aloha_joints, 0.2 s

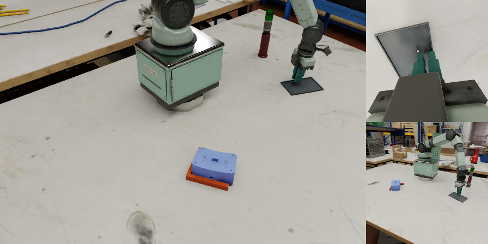R joints -73 64 -17 89 41 35 143, 227 446 28, -11 5 -99, -91 39 12, 11. Camera 875 -688 816, -59 48 -65, 63 78 0
[-1.277, 1.113, -0.298, 1.561, 0.719, 0.610, 2.496, 0.12]

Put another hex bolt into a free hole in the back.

[-1.274, 1.132, -0.297, 1.539, 0.720, 0.610, 2.498, 0.12]
